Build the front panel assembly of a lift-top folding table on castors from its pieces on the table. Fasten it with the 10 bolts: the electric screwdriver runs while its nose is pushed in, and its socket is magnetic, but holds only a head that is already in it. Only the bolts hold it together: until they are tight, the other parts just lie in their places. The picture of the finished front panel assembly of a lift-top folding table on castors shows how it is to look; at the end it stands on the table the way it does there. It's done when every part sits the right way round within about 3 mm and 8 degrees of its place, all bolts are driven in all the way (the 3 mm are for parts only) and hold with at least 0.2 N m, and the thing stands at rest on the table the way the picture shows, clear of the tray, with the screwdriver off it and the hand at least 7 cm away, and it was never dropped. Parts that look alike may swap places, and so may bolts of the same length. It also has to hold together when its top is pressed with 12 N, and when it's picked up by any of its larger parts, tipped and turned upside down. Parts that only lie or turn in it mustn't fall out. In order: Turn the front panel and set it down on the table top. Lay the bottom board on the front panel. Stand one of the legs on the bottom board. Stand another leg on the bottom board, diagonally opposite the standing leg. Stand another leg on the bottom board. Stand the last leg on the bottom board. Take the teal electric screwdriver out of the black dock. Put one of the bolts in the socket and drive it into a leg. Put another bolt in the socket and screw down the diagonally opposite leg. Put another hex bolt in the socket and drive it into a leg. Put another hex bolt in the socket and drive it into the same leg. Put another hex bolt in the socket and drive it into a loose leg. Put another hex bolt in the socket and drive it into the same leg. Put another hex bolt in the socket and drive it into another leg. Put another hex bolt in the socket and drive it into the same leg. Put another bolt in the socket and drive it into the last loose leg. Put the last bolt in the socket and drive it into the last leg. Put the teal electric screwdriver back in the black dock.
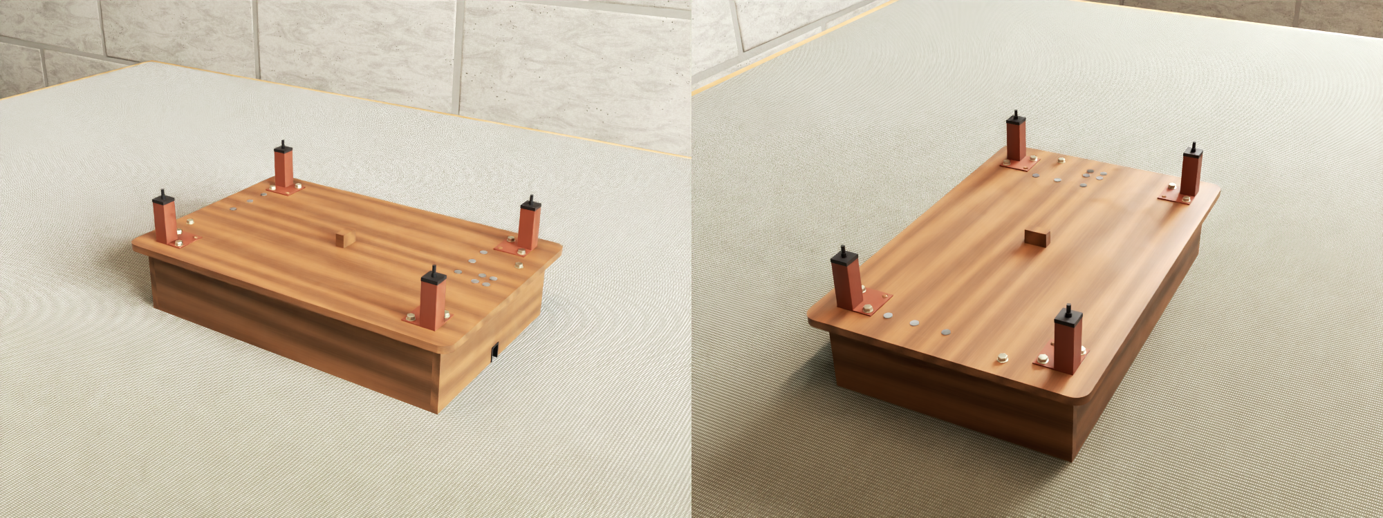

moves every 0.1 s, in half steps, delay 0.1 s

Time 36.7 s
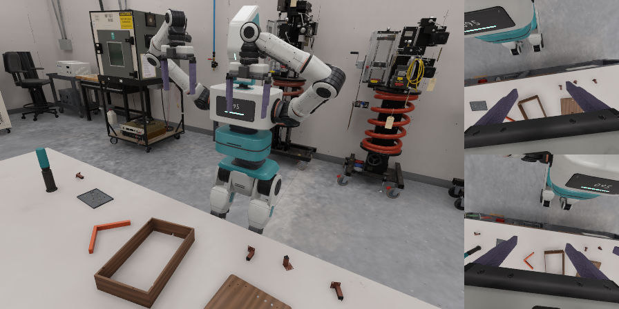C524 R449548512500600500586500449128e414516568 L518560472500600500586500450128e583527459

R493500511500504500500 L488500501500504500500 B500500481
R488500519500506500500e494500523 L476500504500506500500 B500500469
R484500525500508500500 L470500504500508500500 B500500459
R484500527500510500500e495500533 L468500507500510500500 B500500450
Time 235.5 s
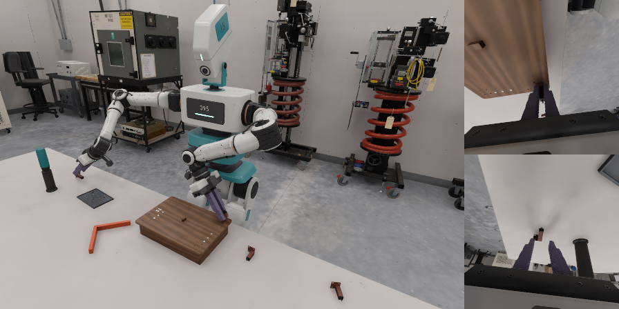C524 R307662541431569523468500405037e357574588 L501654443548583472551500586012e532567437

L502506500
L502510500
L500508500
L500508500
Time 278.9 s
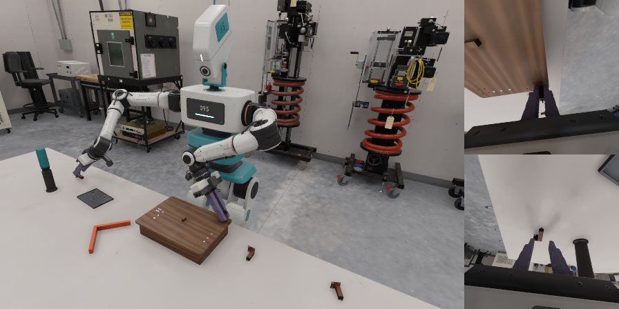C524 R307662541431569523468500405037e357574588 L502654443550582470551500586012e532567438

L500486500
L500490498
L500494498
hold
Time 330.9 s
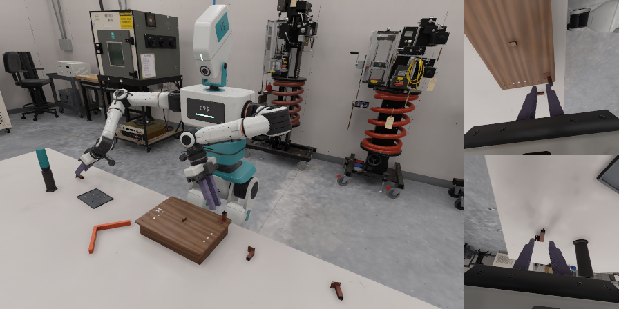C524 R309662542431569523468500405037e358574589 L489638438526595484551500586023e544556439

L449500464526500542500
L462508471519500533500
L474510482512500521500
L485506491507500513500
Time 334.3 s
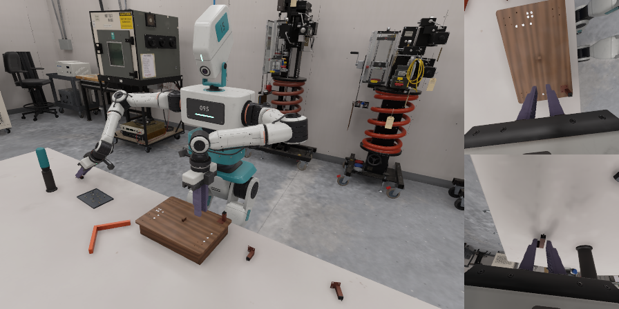C524 R306668543431569523469500405023e357576587 L480639431500600501551500586023e554562439

R496512500
R496508500
R498506500
hold
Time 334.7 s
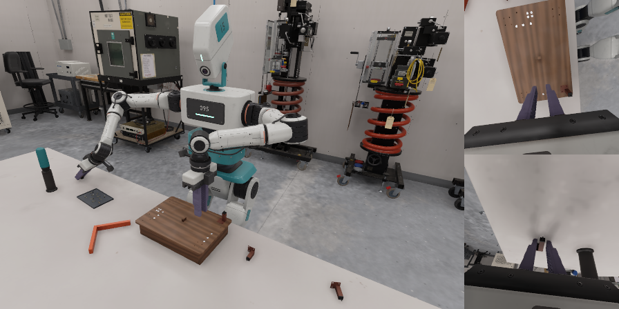C524 R305670543431569522469500405023e357576586 L480639431500600501551500586023e554562439

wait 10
R500502500500500500476
hold
hold
hold
hold
hold
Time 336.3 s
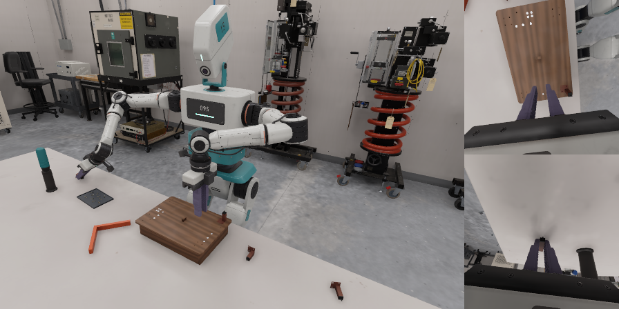C524 R305670543431569522469500405012e357577586 L480639431500600501551500586023e554562439

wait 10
R500498502
R500492502
R505480494498500496500
R515468485495500492500
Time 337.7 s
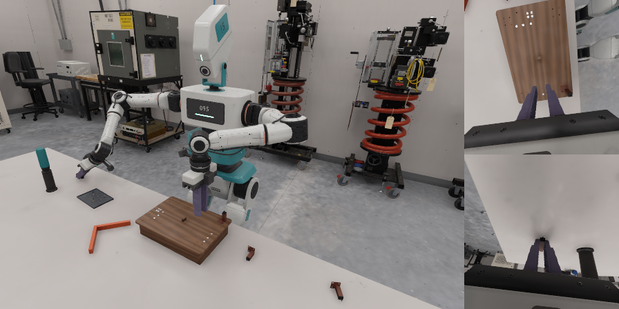C524 R305669543431569522469500405012e357576586 L480639431500600501551500586023e554562439

R532462471493500487500
R549460458488500481500
R564462445484502475500
R575468438482502471500
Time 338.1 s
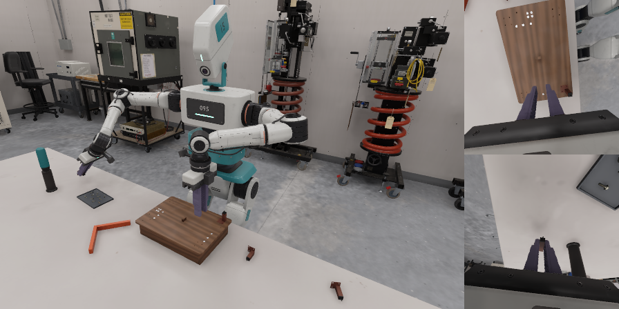C524 R314661536440578516469496405012e358574591 L480639431500600501551500586023e554562439

R581472431481500467500
R580474429481500467500
R582476427481502465500e497484482
R582476425481502465500 Le500504500
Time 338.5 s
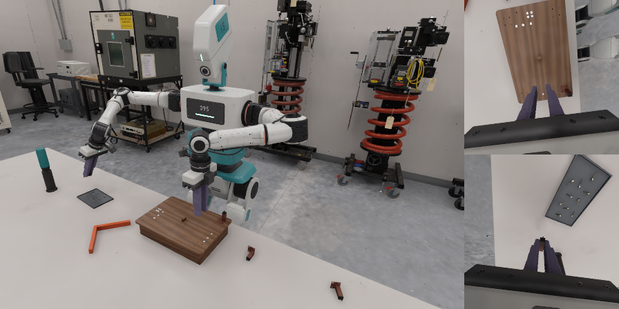C524 R331655521460592504467490406012e358571590 L480639431500600501551500586023e554562439

R584478423481502465500e496488476
R586484423481502463500
R586482421481502463500
R588486423481500463500
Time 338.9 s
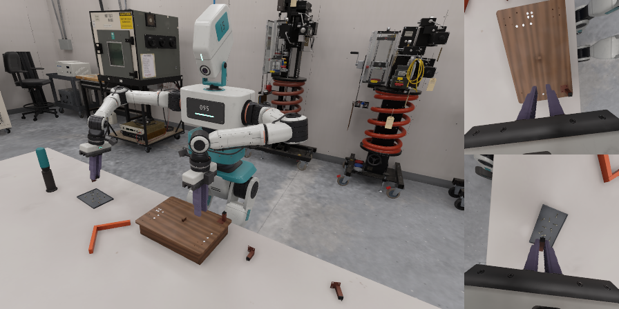C524 R350650504486599491462486409012e357569584 L480639431500600501551500586023e554561439

R588486423481500463500e497496468
R586488427483502463500 Le500506500
R586488429483502463500e499504466
R586488429483502463500
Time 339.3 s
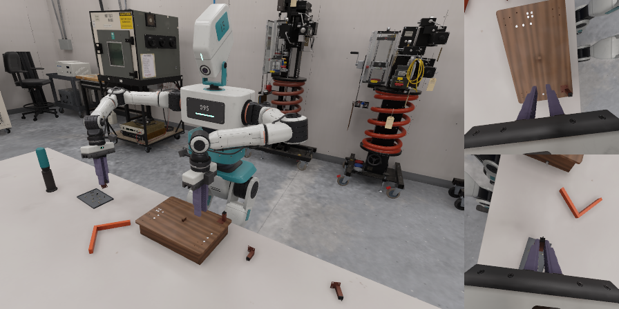C524 R369647487513597478457486411012e356569576 L480639431500600501551500586023e554562439

R584488427483502463500
R586494427485500461500
R586494425485500461500
R586494425485502463500
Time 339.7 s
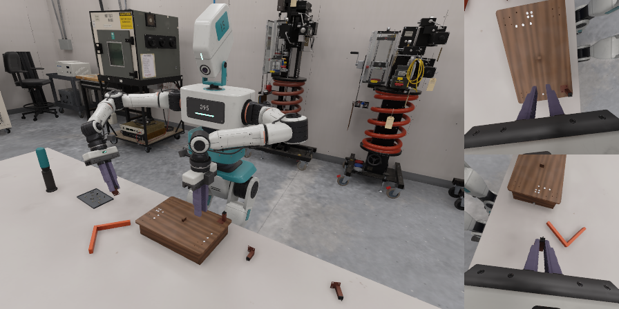C524 R390645469542584466453489413012e357574565 L480639431500600501551500586023e554562439

R586496429485502463500e510534453
R587502431487500461500
R585504433487500461500
R587504435487500463500
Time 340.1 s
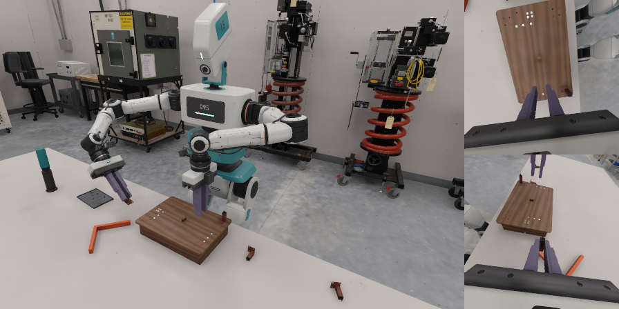C524 R407645455562568460450494414012e359580556 L480639431500600501551500586023e554561439

R577504437487500467500
R566506446489500469500
R547506460492500477500e523542466
R530504473495500486500
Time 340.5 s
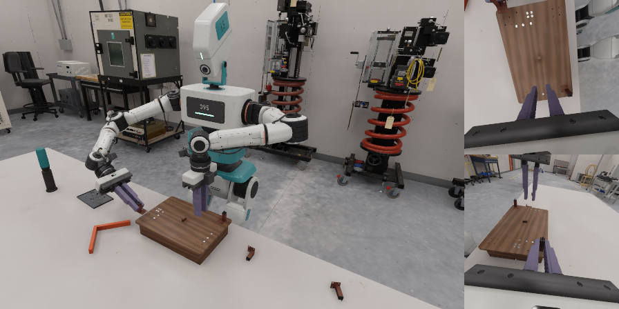C524 R423646442576547455450500414012e365594546 L480639431500600501551500586023e554561439

R513500487497500492500
R506500496
hold
hold
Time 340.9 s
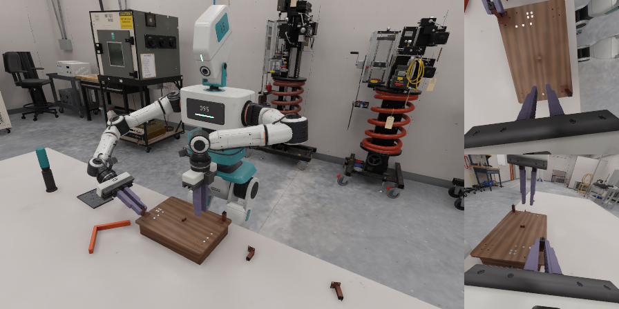C524 R425646439578542454450500414012e368598542 L480639431499600501551500586023e554562439

hold
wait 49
R500504500
R502512500
R502520502500498502500
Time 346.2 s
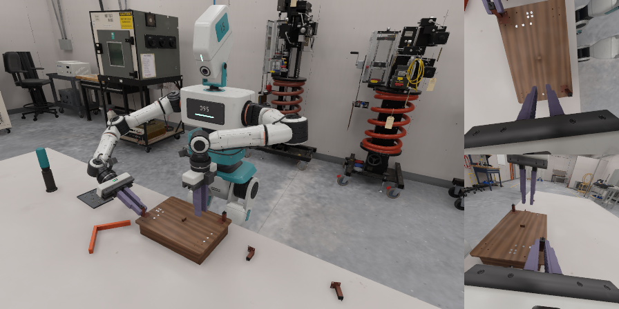C524 R425647439578542455450500414012e368598542 L480639431500600501551500586023e554562439

R500526502
R500524502
R502516502
R500508500
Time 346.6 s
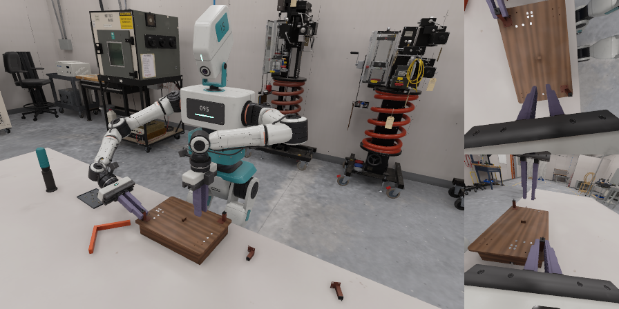C524 R426652440579543455451500413012e369600541 L480639431500600501551500586023e554562439

R500506500
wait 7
R500502500
R500500500
R500498500
R500496498
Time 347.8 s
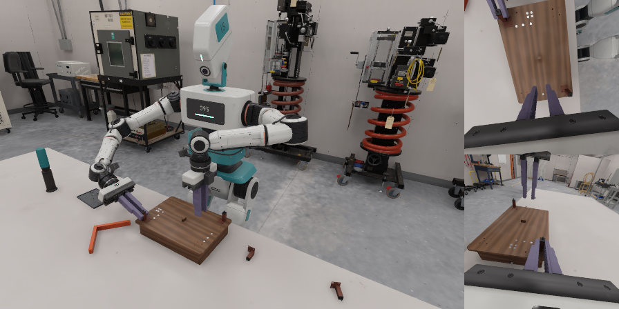C524 R426652440578543455450500413012e369601541 L480639431500600501551500586023e554562439

R498498498
R498504500
R498506500
R500506500
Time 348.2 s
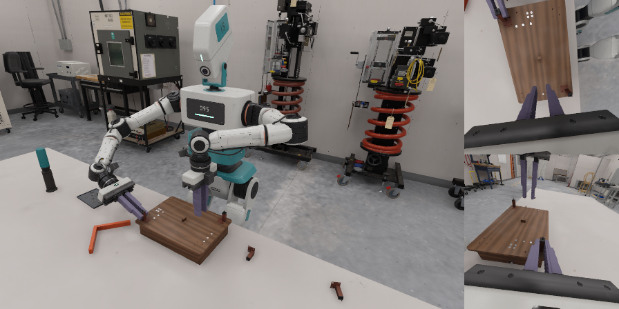C524 R425652440578543455450500413012e369600541 L480639431500600501551500586023e554562439

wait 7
R500504500
R502500500
R502498500
R502498498
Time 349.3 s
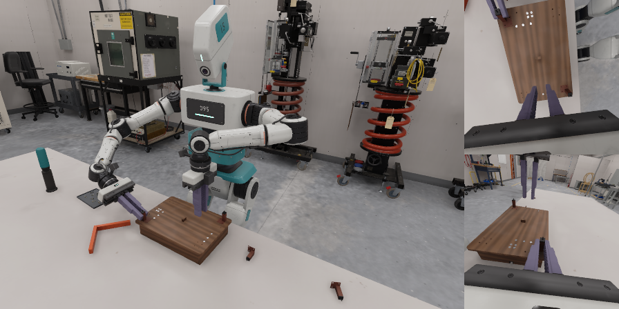C524 R425652440578543455450500413012e369601541 L480639431500600501551500586023e554562439

R500500498
R502504500
R502506500
R500506500
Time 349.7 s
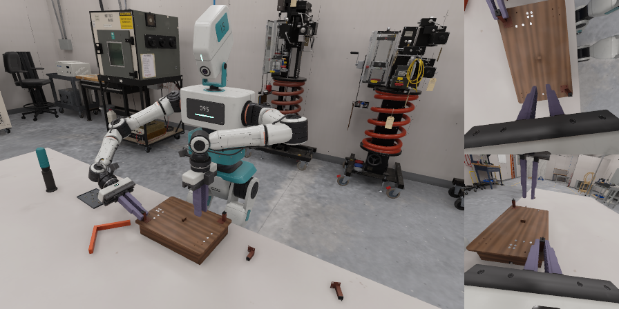C524 R426652439578543455450500413012e369601541 L480639431500600501551500586023e554562439

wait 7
R500504500
R500502500
R500498500
hold
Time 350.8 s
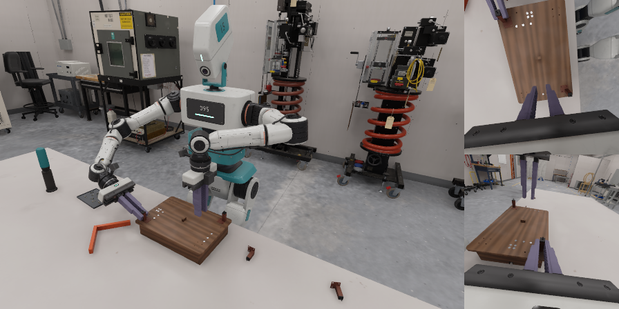C524 R426652439579543455450500413012e370601541 L480639431500600501551500586023e554562439

R498498500
R498500500
R498504500
R498506500
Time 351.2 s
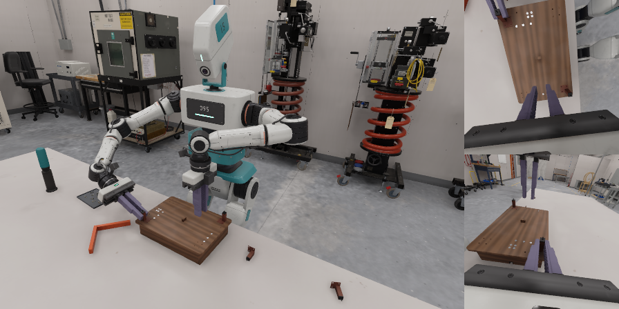C524 R426652439578543455450500413012e369600541 L480639431500600501551500586023e554562439

hold
R500506498
hold
hold
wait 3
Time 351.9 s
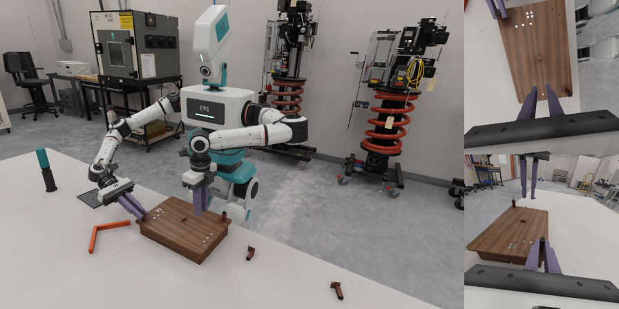C524 R425652439579543455451500413012e370601541 L480639431500600501551500586023e554562439

hold
R500504500
R500502500
R500500500
R500496500
R500496502
hold
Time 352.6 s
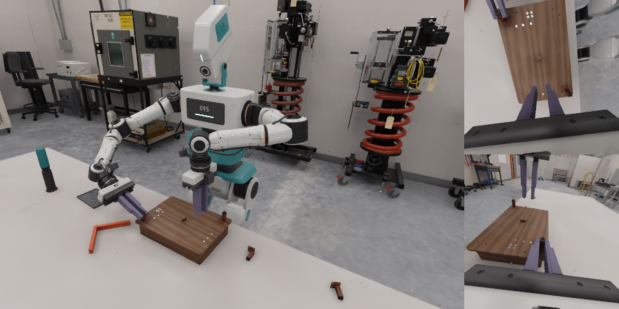C524 R425652439578543455450500413012e369601541 L480639431500600501551500586023e554562439

R498502502
R498506502
R500506500
R500504500
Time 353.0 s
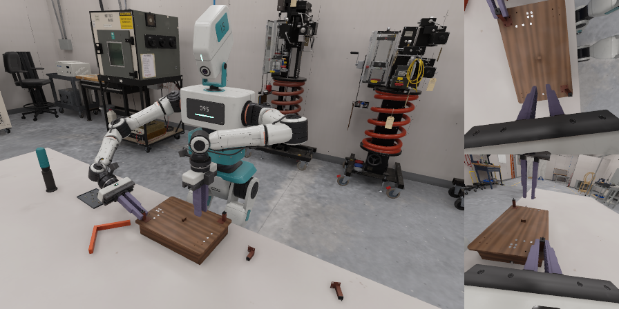C524 R425652440578543455450500413012e369601542 L480639431500600501551500586023e554562439

hold
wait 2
R502504502
hold
hold
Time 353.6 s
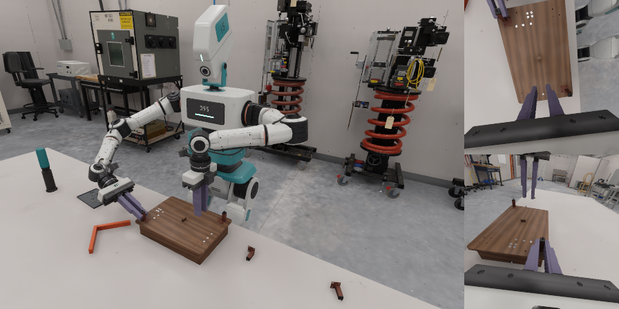C524 R425652440578543455450500413012e369601542 L480639431500600501551500586023e554562439

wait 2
R502502500
R502500500
R502498500
R502496502
R502498502
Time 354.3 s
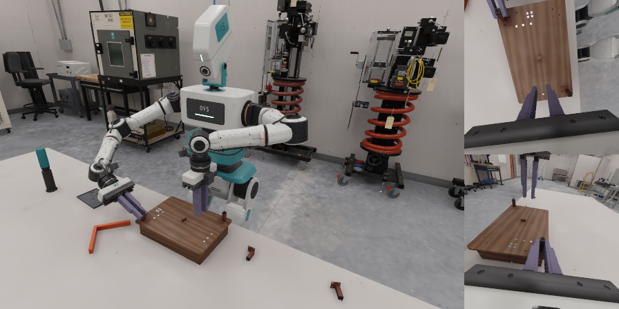C524 R425652440578543455450500413012e369601542 L480639431500600501551500586023e554562439

R502502500
R500504500
R500506500
hold
R500506500502500500500
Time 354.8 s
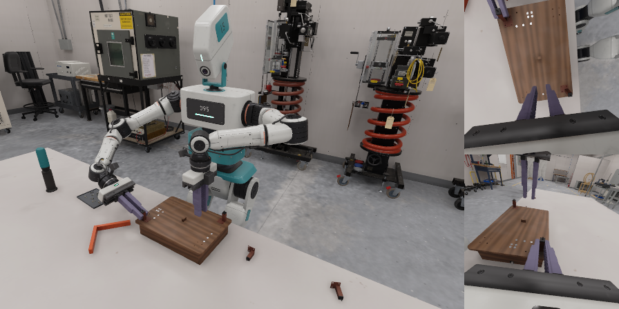C524 R425652440579543455451500413012e369601542 L480639431500600501551500586023e554562439

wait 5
R500504500
R500502500
R500498500
R500496500
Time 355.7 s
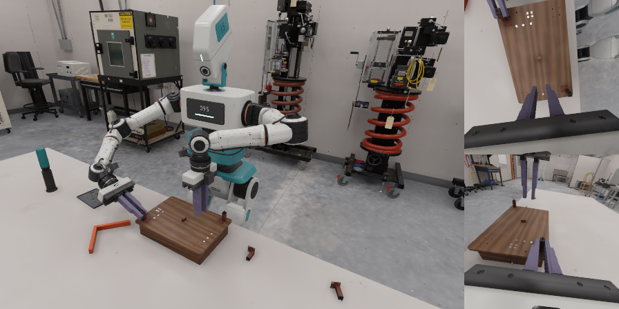C524 R425652440579543455451501413012e369601542 L480639431500600501551500586023e554562439

R500496496
R498500496
R498502498
R498506500
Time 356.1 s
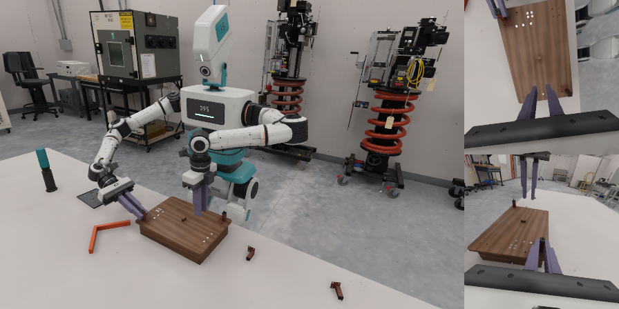C524 R425652440579543456451501413012e369601541 L480639431500600501551500586023e554562439

R500506500
R500506500
hold
hold
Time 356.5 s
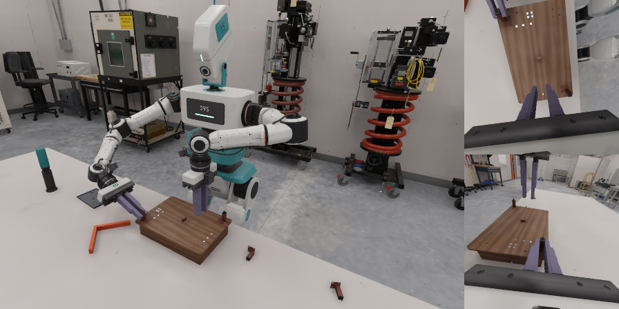C524 R425652440579543456451501413012e370601541 L480639431500600501551500586023e554562439

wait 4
R502506500500500502514
R502504498500500502511
R502502498
hold
hold
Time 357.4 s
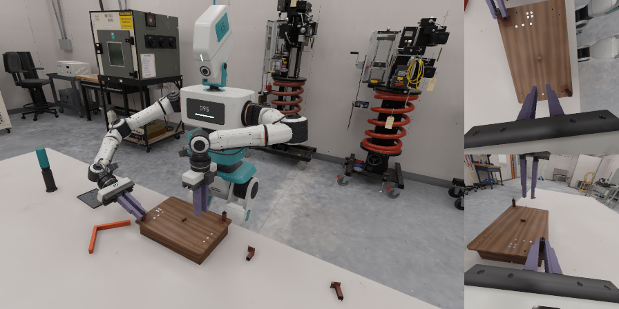C524 R425652439578543456451500413022e370601541 L480639431500600501551500586023e554562439

hold
hold
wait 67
R498500502
R498498504
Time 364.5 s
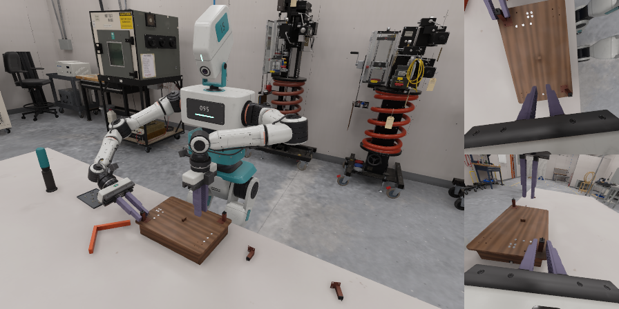C524 R425652439578543456451500413023e370601541 L480639431500600501551500586023e554562439

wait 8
R500500500500500500477
hold
hold
hold
hold
hold
hold
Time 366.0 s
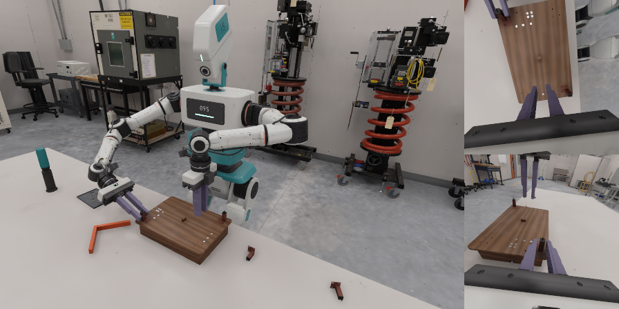C524 R425652440578543456451500413023e369601542 L480639431500600501551500586023e554562439

hold
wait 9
R500498500
R500494500
R498486502
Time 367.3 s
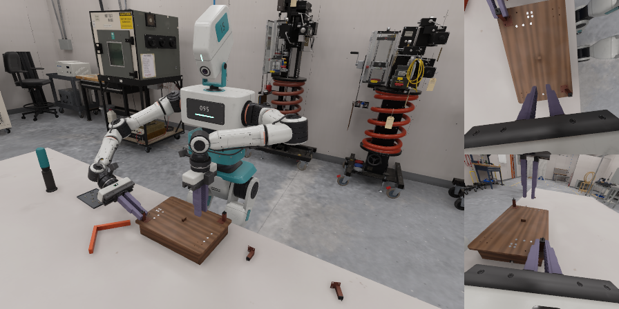C524 R425652440578543456451500413012e369601542 L480639431500600501551500586023e554562439

R498482502
R500484500
R500488498
R500494498
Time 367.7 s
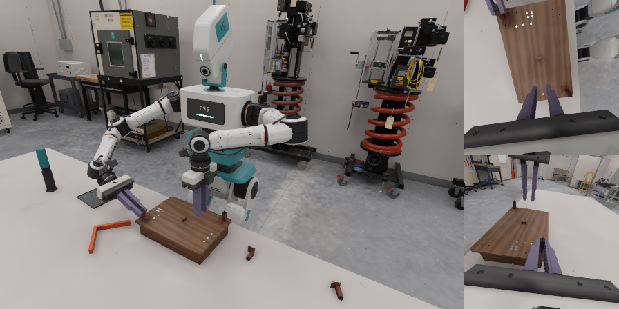C524 R425649440578543456451500413012e368599542 L480639431500600501551500586023e554562439

hold
hold
hold
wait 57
R502504500
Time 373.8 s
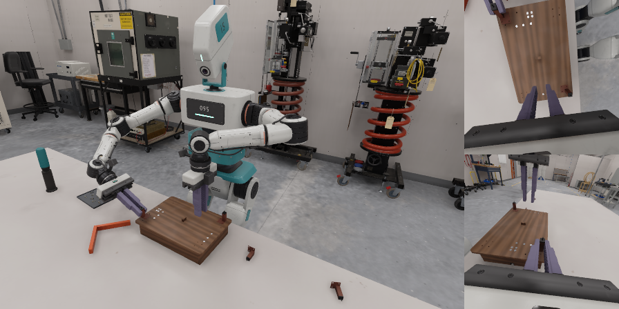C524 R425648440578543456451500413012e368599542 L480639431500600501551500586023e554562439

R504510500
R504514500
R504514498
R502512498
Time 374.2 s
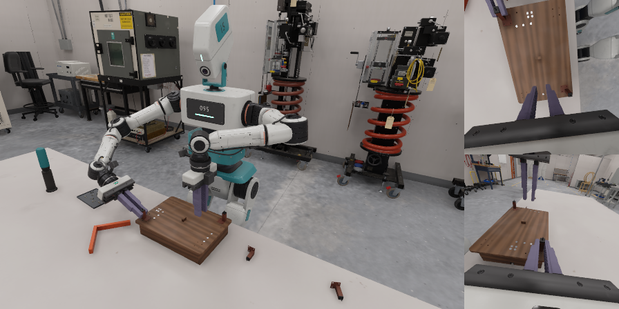C524 R425650440578543456451500413012e369600542 L480639431500600501551500586023e554562439

R500510500
R498506500
R500504500
hold
hold
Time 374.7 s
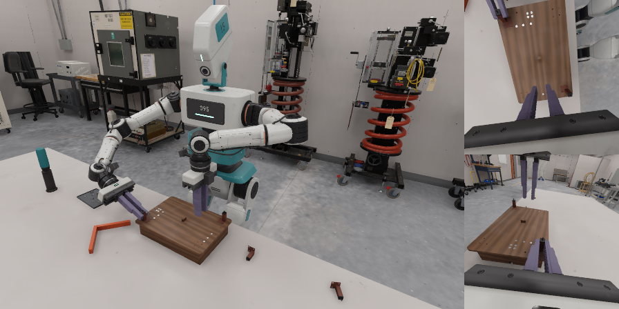C524 R426652440579543455451500413012e370601541 L480639431500600501551500586023e554562439

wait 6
R500500500
R500498500
hold
R500500500498500500500
R500504500
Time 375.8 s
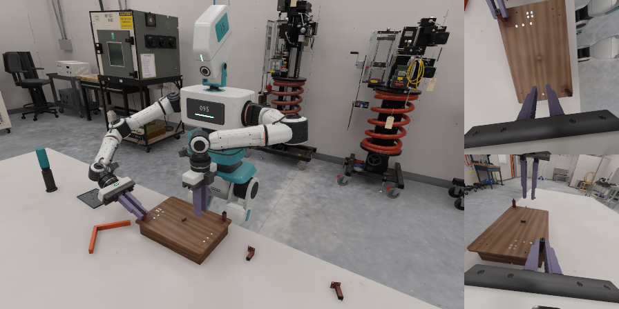C524 R426652440578543455451500413012e369601541 L480639431500600501551500586023e554562439

hold
R500506500
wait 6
R500504500
R500502500
R500500500
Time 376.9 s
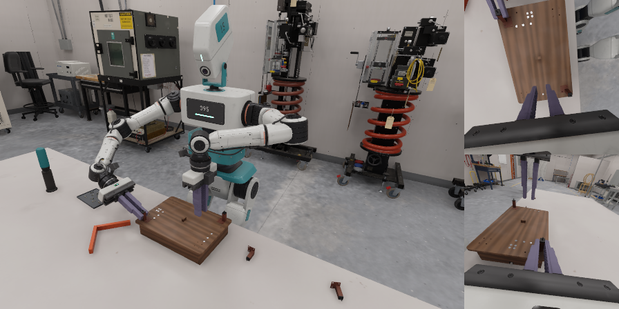C524 R426652440579543455451499413012e370601542 L480639431500600501551500586023e554562439

R500496500
R500498500
R500502500
R500504500
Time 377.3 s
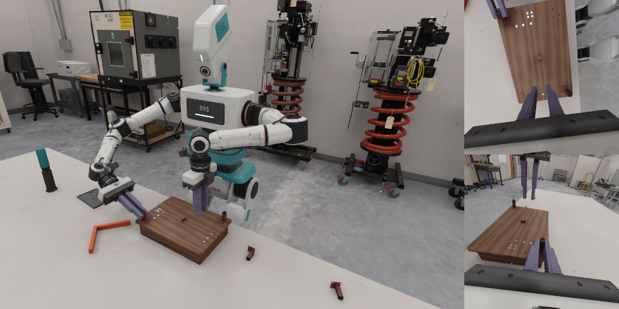C524 R426651439578543455450500413012e369601542 L480639431500600501551500586023e554562439

R500504498
hold
hold
hold
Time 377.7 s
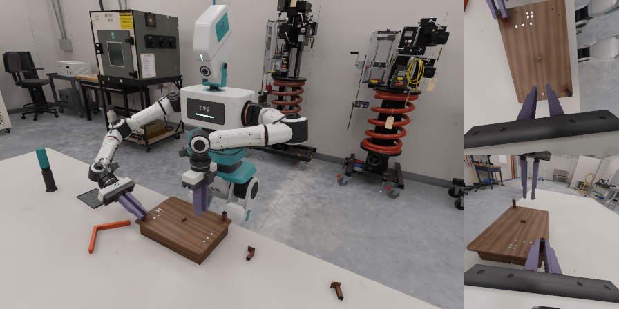C524 R426652439579543455451500413012e370601541 L480639431500600501551500586023e554562439

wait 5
R500502500
R500500500
R498498500
hold
R498502500
hold
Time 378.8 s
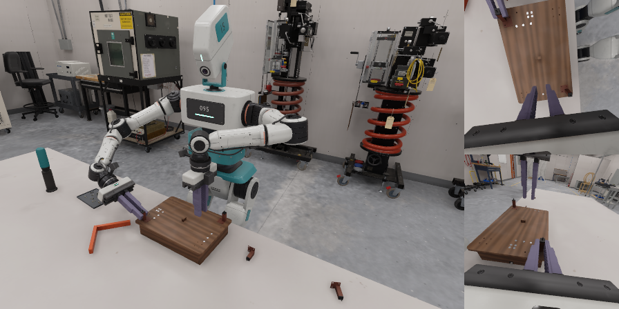C524 R425652440578543455451500413012e369601542 L480639431500600501551500586023e554562439

R500504500
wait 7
R500502500
R500500500
R500498500
R500496502
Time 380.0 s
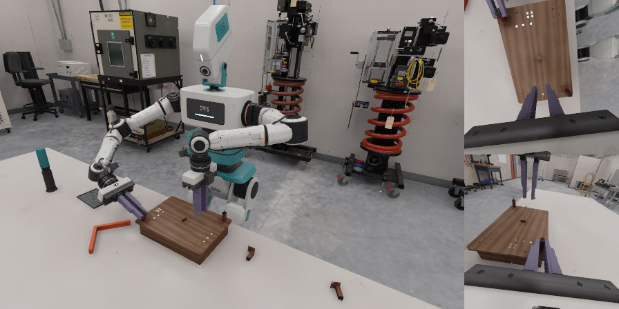C524 R425652440578543455451500413012e369601542 L480639431500600501551500586023e554562439

R500498502
R502504502
R502506500
hold
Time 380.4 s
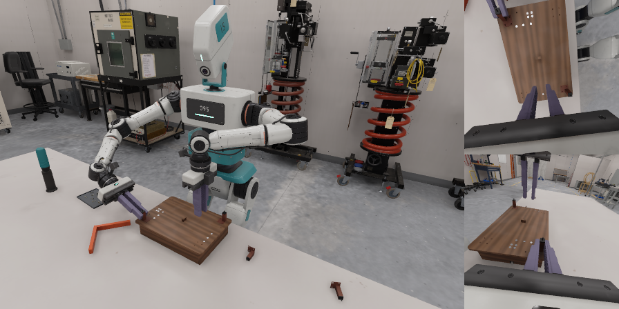C524 R425652440578543455451500413012e369601542 L480639431500600501551500586023e554562439

R500504500
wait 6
R500502500
R502500500
R500498498
hold
